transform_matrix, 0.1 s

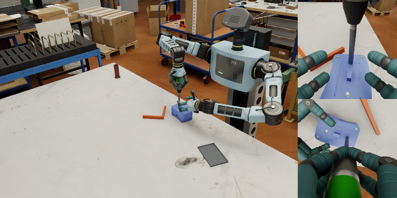R 389 -147 195, -2 1 -100, 17 -98 -2, 0, tips 20 -4 125, 19 6 126, -19 9 128, -19 -15 130. L 399 -105 107, -4 -95 -30, -100 5 0, 53, tips 19 35 117, 19 -35 117, -19 -35 117, -19 35 118. Base. Camera 1352 833 929, -52 -69 -51, -78 63 -6
right matrix: 0.985 0.173 -0.023 0.389 0.173 -0.985 0.014 -0.147 -0.020 -0.018 -1.000 0.195; gripper: 0.000; thumb: 0.020 -0.004 0.125; index: 0.019 0.006 0.126; middle: -0.019 0.009 0.128; ring: -0.019 -0.015 0.130
left matrix: -0.012 -0.999 -0.044 0.399 -0.297 0.045 -0.954 -0.105 0.955 0.001 -0.297 0.107; gripper: 0.053; thumb: 0.019 0.035 0.117; index: 0.019 -0.035 0.117; middle: -0.019 -0.035 0.117; ring: -0.019 0.035 0.118
base: 0.000 0.000 0.000

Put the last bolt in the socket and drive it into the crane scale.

right matrix: 0.984 0.174 -0.032 0.390 0.174 -0.985 0.015 -0.147 -0.029 -0.020 -0.999 0.183; thumb: 0.018 0.010 0.117; index: 0.019 -0.022 0.107; middle: -0.019 -0.022 0.105; ring: -0.019 0.022 0.104
left matrix: -0.011 -0.999 -0.044 0.400 -0.298 0.045 -0.954 -0.106 0.955 0.003 -0.298 0.106; gripper: 0.054; index: 0.019 -0.036 0.118; middle: -0.019 -0.035 0.118; ring: -0.019 0.035 0.117
